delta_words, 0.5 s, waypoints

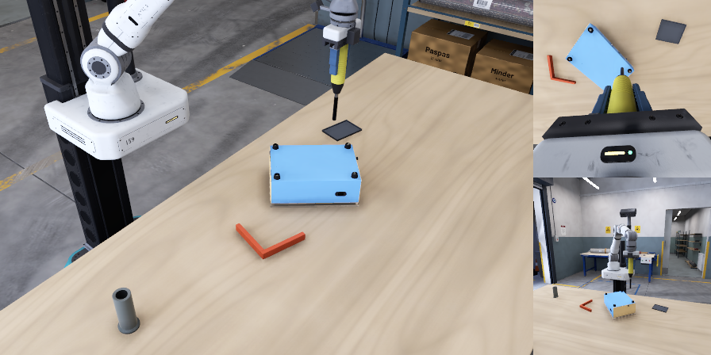R 190 629 1325, -1 100 0, 62 1 78, 38. Base. Camera 978, 0 60 80, 100 0 0

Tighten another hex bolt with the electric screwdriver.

R right 44 down 30 near 1 tipaway 0 close 10 B500500500
